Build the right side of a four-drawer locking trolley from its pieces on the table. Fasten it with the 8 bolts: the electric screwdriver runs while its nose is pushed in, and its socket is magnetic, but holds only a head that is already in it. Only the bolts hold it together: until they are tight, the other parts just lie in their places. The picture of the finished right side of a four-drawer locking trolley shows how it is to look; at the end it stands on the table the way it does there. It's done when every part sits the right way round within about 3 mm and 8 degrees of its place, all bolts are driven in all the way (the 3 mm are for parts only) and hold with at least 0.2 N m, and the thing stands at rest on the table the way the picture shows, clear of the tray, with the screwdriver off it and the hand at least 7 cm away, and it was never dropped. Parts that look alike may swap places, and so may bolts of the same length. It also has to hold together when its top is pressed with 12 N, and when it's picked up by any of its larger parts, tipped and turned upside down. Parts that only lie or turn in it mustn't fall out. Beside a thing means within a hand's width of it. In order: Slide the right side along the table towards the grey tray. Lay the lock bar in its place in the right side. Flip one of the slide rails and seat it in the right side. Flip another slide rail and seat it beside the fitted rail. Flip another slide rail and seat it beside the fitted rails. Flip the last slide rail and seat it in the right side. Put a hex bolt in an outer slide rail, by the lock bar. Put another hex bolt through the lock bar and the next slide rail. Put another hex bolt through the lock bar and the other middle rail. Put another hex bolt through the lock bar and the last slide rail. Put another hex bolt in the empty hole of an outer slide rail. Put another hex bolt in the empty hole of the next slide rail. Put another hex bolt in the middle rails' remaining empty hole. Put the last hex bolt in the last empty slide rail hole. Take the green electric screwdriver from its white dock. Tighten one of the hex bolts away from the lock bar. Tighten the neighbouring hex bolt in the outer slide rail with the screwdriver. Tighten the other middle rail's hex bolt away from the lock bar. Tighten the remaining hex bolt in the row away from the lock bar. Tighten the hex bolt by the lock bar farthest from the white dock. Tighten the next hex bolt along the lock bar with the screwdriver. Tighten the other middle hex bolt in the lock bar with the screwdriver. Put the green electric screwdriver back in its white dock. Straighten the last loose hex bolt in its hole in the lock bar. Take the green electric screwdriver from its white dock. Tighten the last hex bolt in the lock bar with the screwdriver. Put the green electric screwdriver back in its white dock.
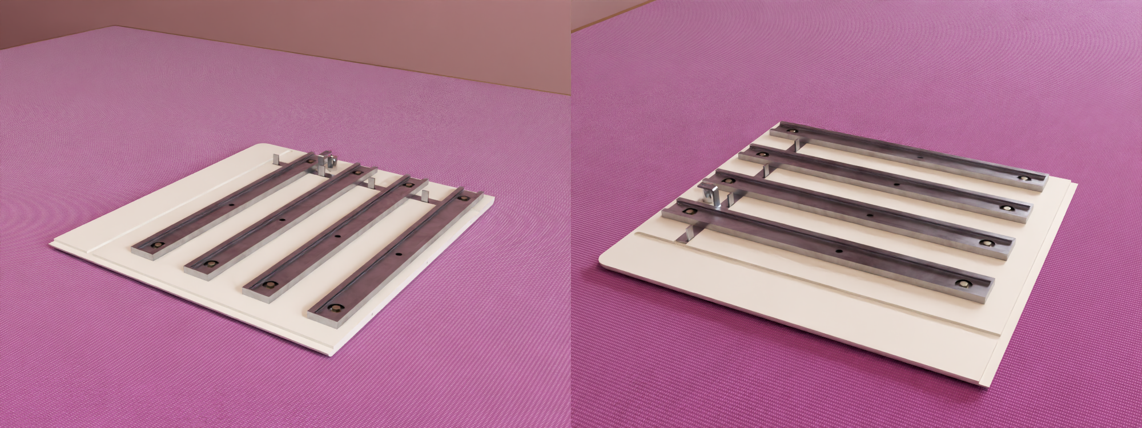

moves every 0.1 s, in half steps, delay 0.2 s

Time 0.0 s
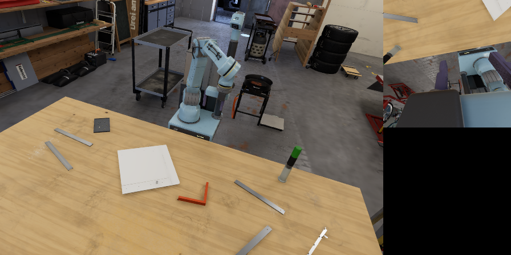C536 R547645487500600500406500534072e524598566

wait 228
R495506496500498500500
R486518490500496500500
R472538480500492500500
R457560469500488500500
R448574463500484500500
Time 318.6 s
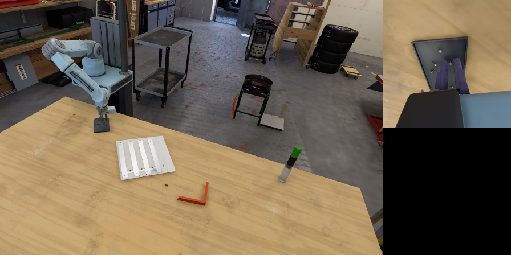C536 R382734566493598517592499540012e328628571

R501514498
R499512498
hold
R500502500
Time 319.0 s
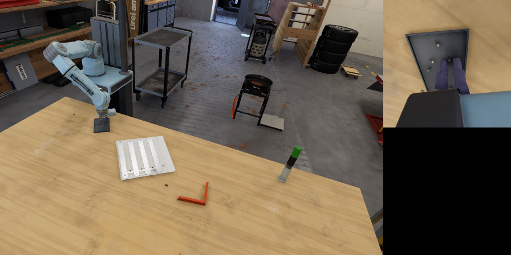C536 R383737564493598518592499540012e329631570

hold
hold
hold
R500502500500500500488
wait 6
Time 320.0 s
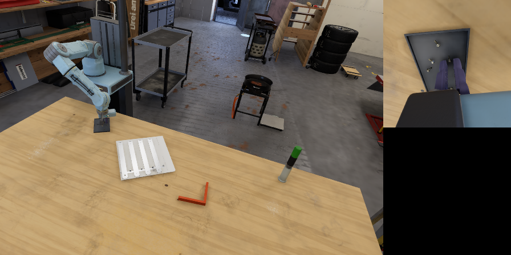C536 R383737564493598518592499540009e329631570

hold
hold
hold
hold
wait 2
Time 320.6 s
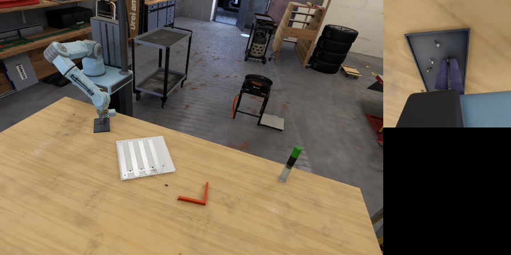C536 R383737564493598518592499540006e329631570

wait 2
R500500500
R500486500
R501470498e492480506
R498452491496506499500
R495444482492512498500
R488456461483526495500e470464517
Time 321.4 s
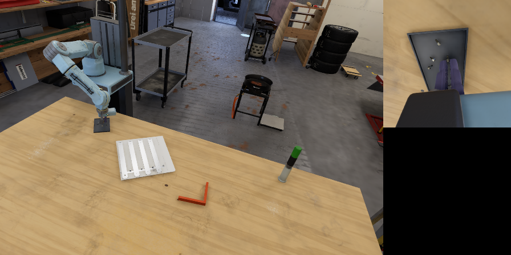C536 R383733564493598518592499540006e327627571

R477476440471542492500
R470492429467548493500
R467496426464550496500
R463498423463550500500e498484506
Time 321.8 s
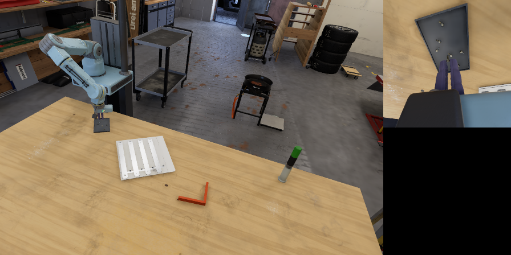C536 R380725556499600506598500521006e322621574

R461496423462550504500
R461494423462552508500
R463494425464550511500e531500494
R465496426465550515500
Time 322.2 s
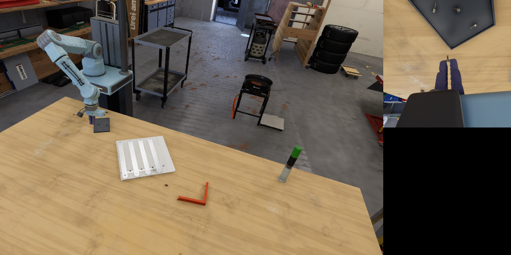C536 R372724539496598479598500483006e322617576

R465498426466552518500
R465496426467552522500
R462494429470550525500e564534485
R461494431474550528500
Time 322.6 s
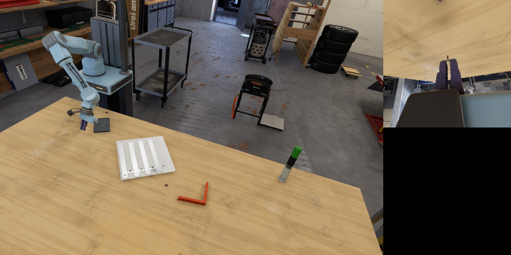C536 R363723521471587459581500442006e334620573

R462496434475552530500
R467494441479548530500
R469492446484544529500
R476494458489534524500
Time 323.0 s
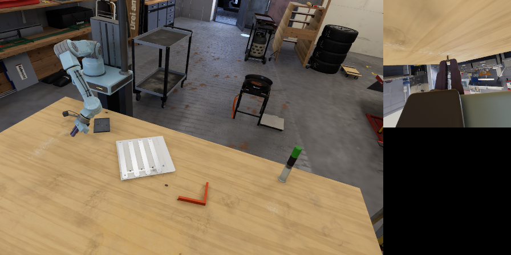C536 R354722506439570462554500416006e349631570

R485496473493522519500
R493498488497512512500
R499500496499504504500
hold
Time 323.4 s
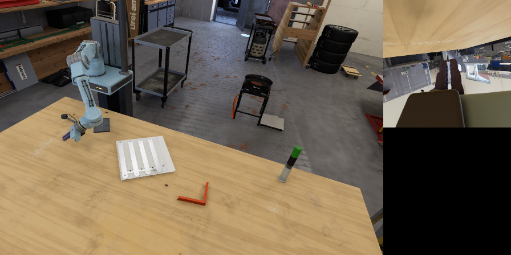C536 R349721498422556473533500406006e358643569

hold
hold
B500502500
B500509500
B500518500
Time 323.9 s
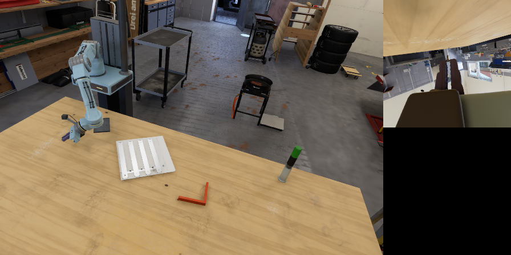C536 R350721498421556473533500405006e359643569

B500527500
B500535500
B500542500
B500549500
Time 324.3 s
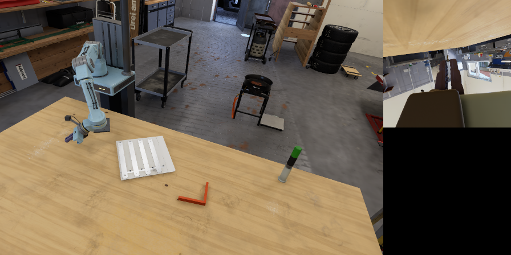C536 R358721495421556473533500405006e369643565

B500555500
B500559500
B500564500
B500565500
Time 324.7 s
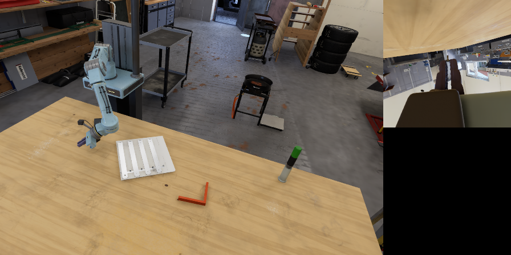C536 R379721487421556473533500405006e391643557

B500566500
B500566500
B500565500
B500563500
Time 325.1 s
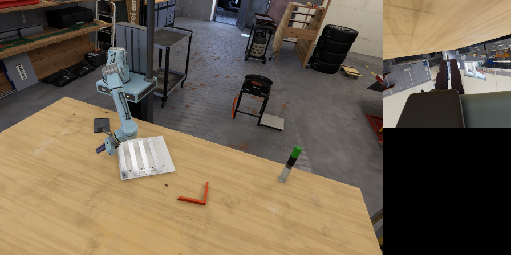C536 R406721477421556473533500405006e419643547

B500559500
B500555500
R498500501 B500550500
B500544500
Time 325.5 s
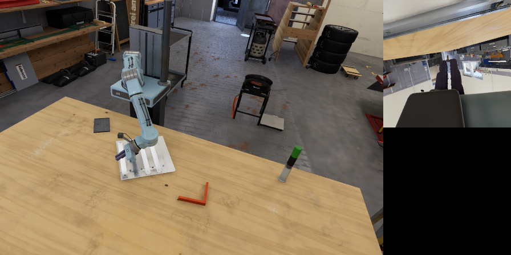C536 R432721468421556473533500405006e444643538

B500536500
B500529500
B500521500
B500513500
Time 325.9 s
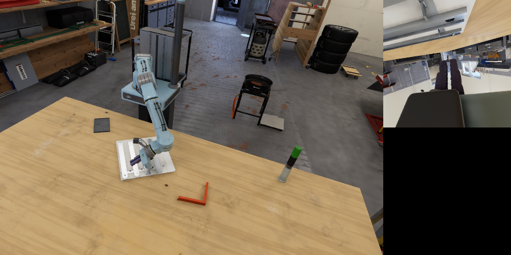C536 R448721462421556473533500405006e457643533

hold
hold
hold
hold
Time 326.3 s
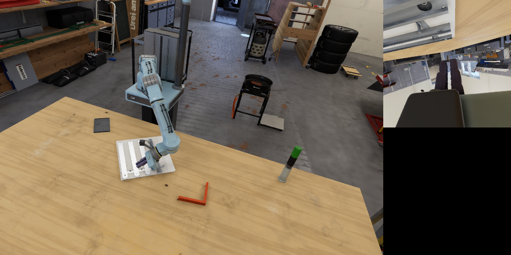C536 R454721460421556473533500405006e463643531

hold
hold
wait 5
R498510499
R498520501
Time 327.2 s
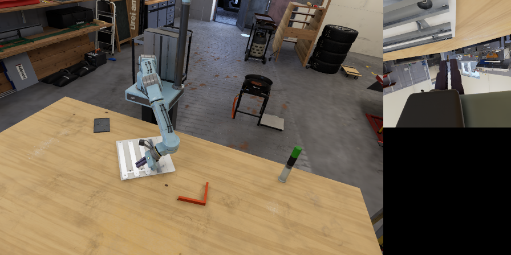C536 R454721460421556473533500405006e463643531

R495528503
R493530502
R493530502
R497526503
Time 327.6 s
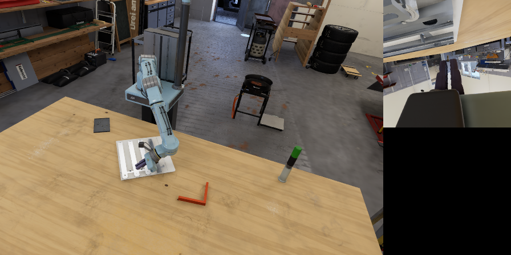C536 R453726460421556473533500405006e463647531

R499514502
hold
hold
hold
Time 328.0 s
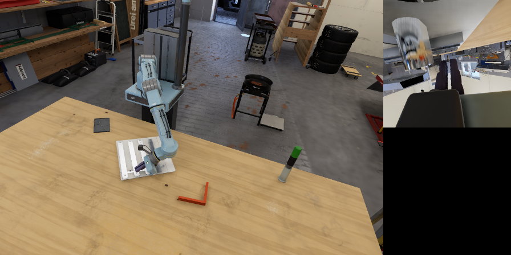C536 R452730461421556473533500405006e463650531

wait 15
R500504500
R501514498
R502518499
R502512501
R500506500
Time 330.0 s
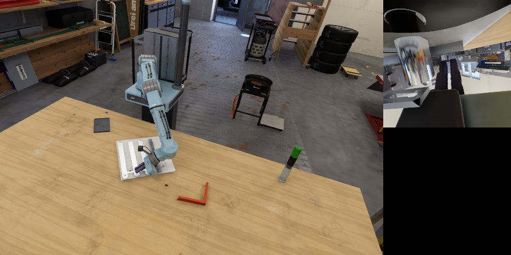C536 R452732461421556473532500405006e463652531

R500506500
R500506500
hold
hold
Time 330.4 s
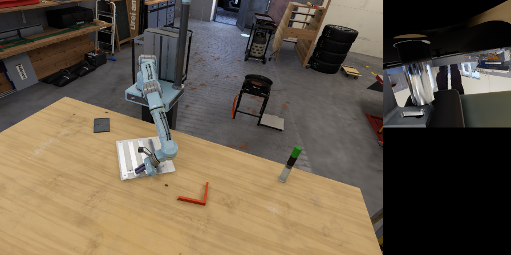C536 R452733461421555473532500405006e463653531

hold
hold
hold
R499504498
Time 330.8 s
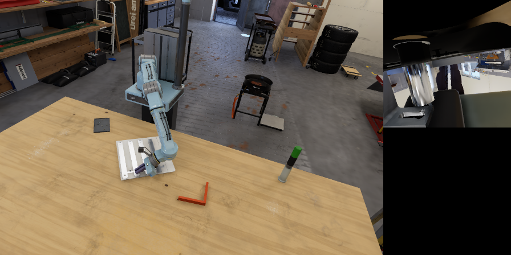C536 R452733461421555473532500405006e464653531

R499502498
R501502498
hold
R502504501
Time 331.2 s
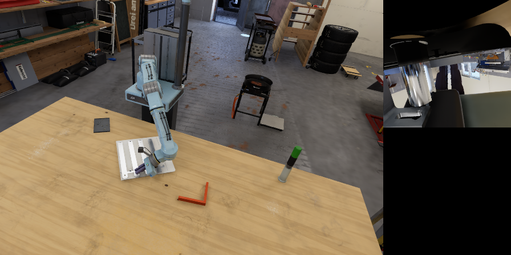C536 R452733460421556473533500405006e464653531

R504504501
R503504503
R503502505
hold
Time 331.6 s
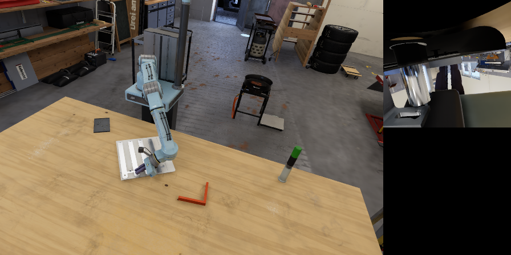C536 R453733460421555473532500405006e464653531

R499504504
R497504503
hold
R495502503
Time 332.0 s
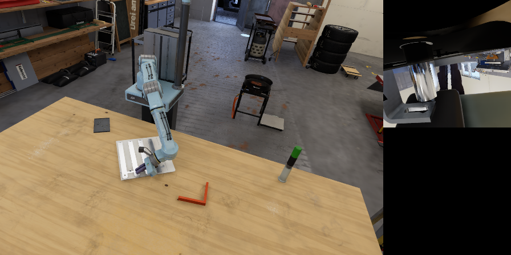C536 R453733461421555473533500406006e464652531

R496502501
R494502498
R497502497
hold
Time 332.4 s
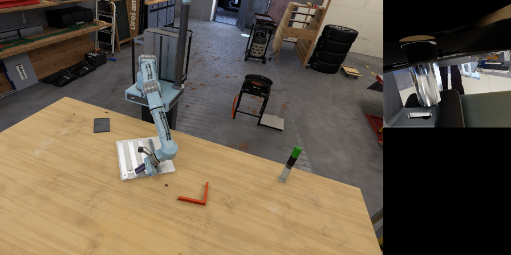C536 R452733461421556473533500405006e463652531

R501502496
hold
R501502498
R502504499
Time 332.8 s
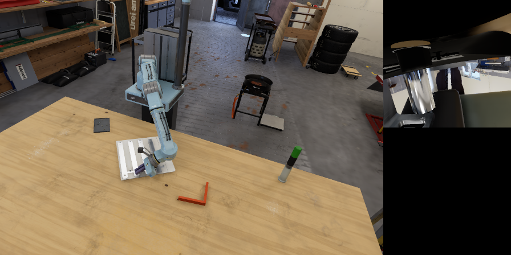C536 R452733461421556473532500405006e463653531

R502504501
hold
hold
hold
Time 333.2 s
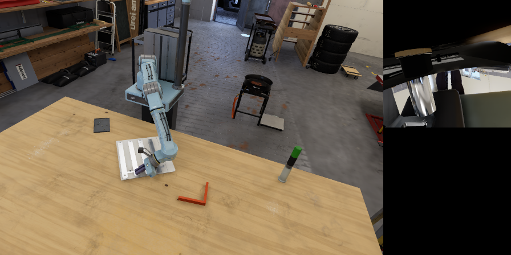C536 R452734461421555473532500405006e464654531

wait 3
R500504500
hold
R498504499
hold
R499502498
R501502498
R502504499
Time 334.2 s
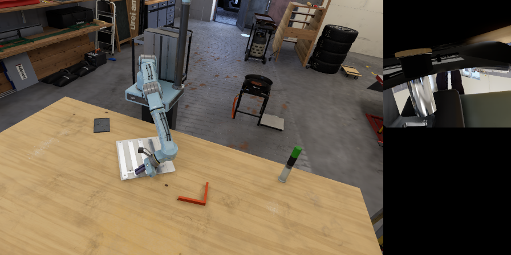C536 R452734461421556473532500405006e464654531

hold
R504502501
hold
R501502502
R501504504
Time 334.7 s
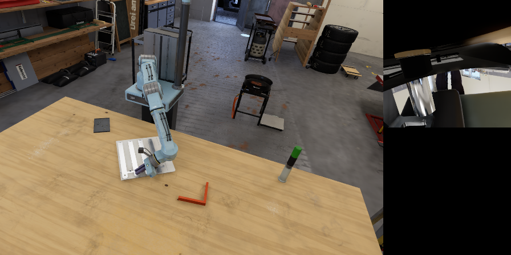C536 R452734461421555473532500405006e464654531

R499504504
R498502501
hold
R496504499
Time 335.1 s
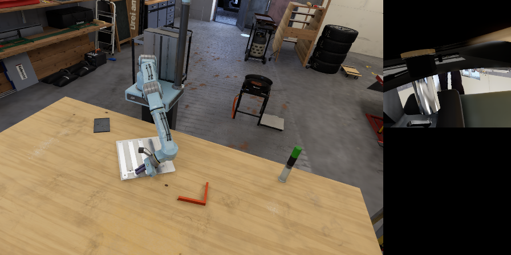C536 R452734461421555472533500406006e464653531

hold
R499502498
R501502496
hold
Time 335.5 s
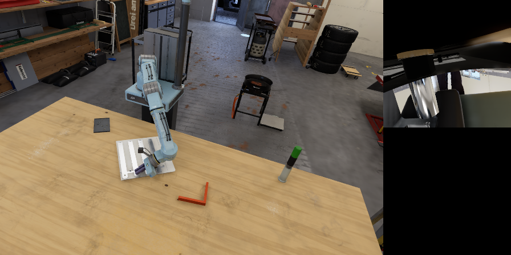C536 R452734461421556473533500405006e464654531

R502502499
hold
hold
R500502500
hold
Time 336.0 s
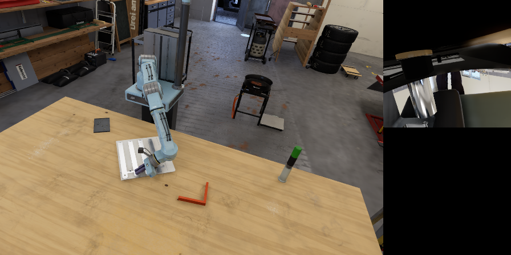C536 R452734461421555473532500405006e464654531

hold
hold
Re592490526
hold
hold
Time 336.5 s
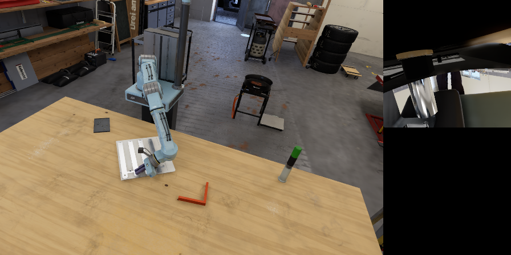C536 R452734461421556473532500405006e468654532

R502502499
hold
R502502501500500500515
R502502501500500500503
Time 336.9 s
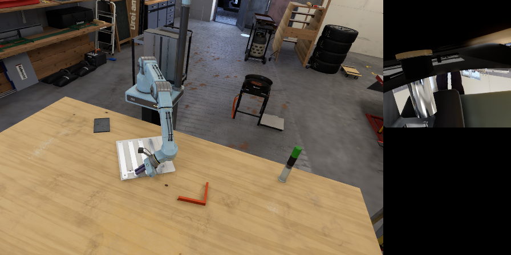C536 R452734461421555473532500405006e475652534

hold
hold
hold
hold
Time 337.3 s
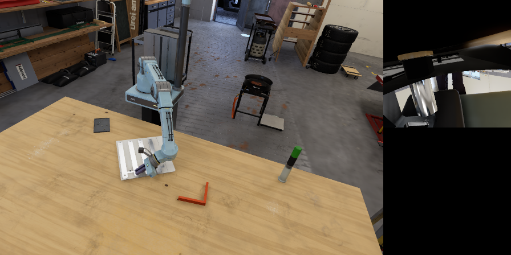C536 R452734461421555473532500405008e476652534

hold
hold
hold
R500500500501500498504
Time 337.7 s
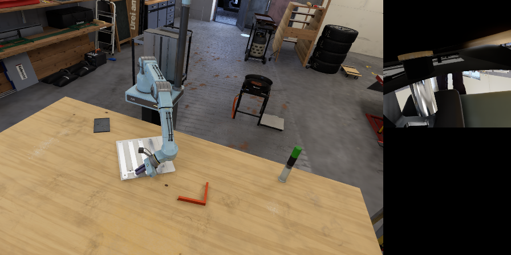C536 R452734461421555473532500405008e476652534

R500496500
R499492502500500500500
R499486502
R499486502501500498500
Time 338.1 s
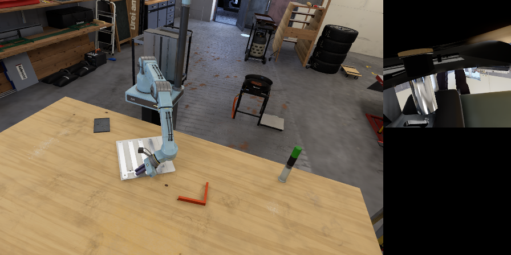C536 R452734461422556473532500405012e475651534

R505490504503500490500
R513496506508500479500
R523498506513500462500
R531500509518500449500
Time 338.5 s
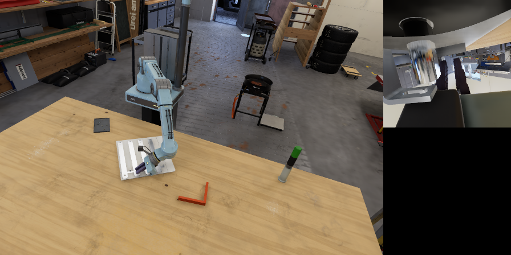C536 R453731462424560474532500405012e473646534

R537498510520500441500
R540496511522500437500
R540492511522500437500
R537490508520500443500
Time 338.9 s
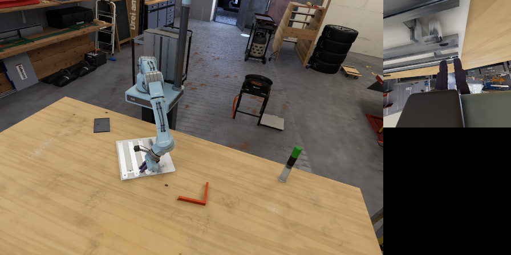C536 R461731464453587484533500405012e458636532

R529492506514502456500
R520494503509502469500
R510498503505500483500
R502500501
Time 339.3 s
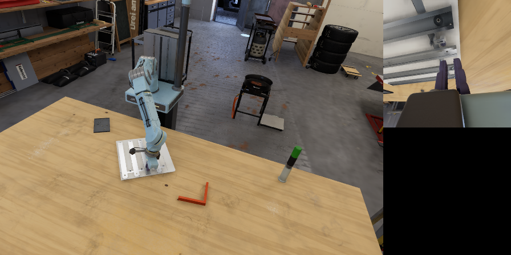C536 R468729466487599496532500405012e444636531

hold
hold
hold
hold
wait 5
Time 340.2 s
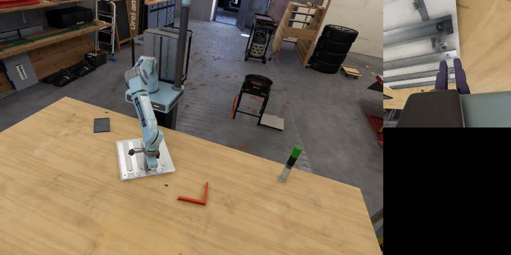C536 R468729466492600497533500405012e443636531

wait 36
R495500496500500500538
R484498489501498496500
R469496479500496494500
R453492468499492489500
R453492466497492489500
R459498470496494491500
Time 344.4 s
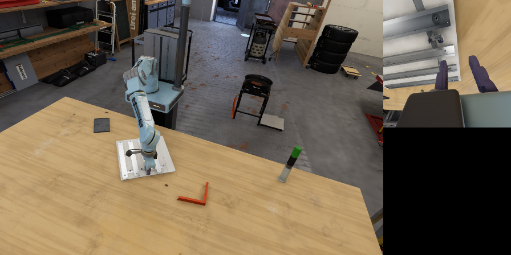C536 R464728462495600497535499406051e438639531

R474506480500496494500
R489516489
R497516495
R500508500
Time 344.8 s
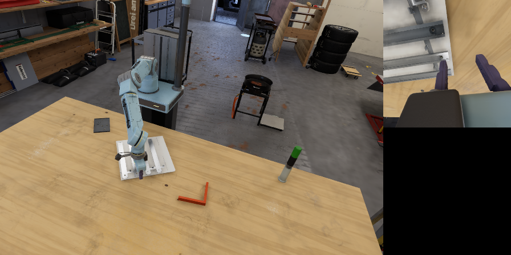C536 R456728457502600496539495408050e434644530

R500502500498500499500
R500500500
hold
hold
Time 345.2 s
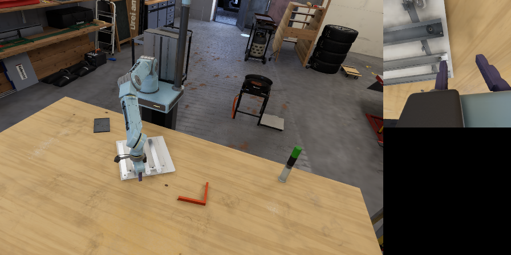C536 R456730456502600495539495408050e434645530

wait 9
R498502499
R498510499
R498518499
R498520499
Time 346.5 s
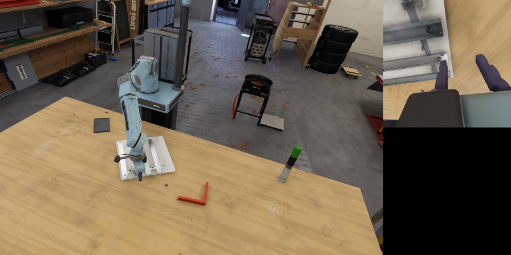C536 R456731456502600495538495408050e434645530

R498516499
R498510499
R500508500
hold
